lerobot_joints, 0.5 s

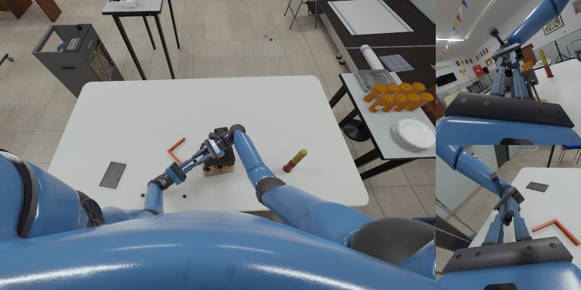R joints -22 22 55 65 -95 70, 406 131 216, -49 78 -39, 83 55 5, 26. L joints 28 -1 46 109 -103 10, 394 151 204, 50 -78 37, -56 -62 -55, 17. Torso joints 831. Base. Camera 94 6 977, 46 4 -89, 9 -100 0
{"right_j1.pos": -21.6, "right_j2.pos": 21.6, "right_j3.pos": 55.2, "right_j4.pos": 65.4, "right_j5.pos": -94.6, "right_j6.pos": 70.3, "right_grip.pos": 27, "left_j1.pos": 28.4, "left_j2.pos": -0.6, "left_j3.pos": 45.8, "left_j4.pos": 108.7, "left_j5.pos": -103.0, "left_j6.pos": 9.9, "left_grip.pos": 18, "t1.pos": 830.6, "forward.pos": 0.0, "left.pos": 0.0, "turn_left.pos": 0.0}

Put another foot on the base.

{"right_j1.pos": -21.8, "right_j2.pos": 21.6, "right_j3.pos": 55.1, "right_j4.pos": 65.4, "right_j5.pos": -94.4, "right_j6.pos": 70.2, "right_grip.pos": 0, "left_j1.pos": 28.5, "left_j2.pos": -0.6, "left_j3.pos": 45.8, "left_j4.pos": 108.7, "left_j5.pos": -103.0, "left_j6.pos": 9.9, "left_grip.pos": 0, "t1.pos": 830.6, "forward.pos": -0.1, "left.pos": 0.1, "turn_left.pos": 0.0}
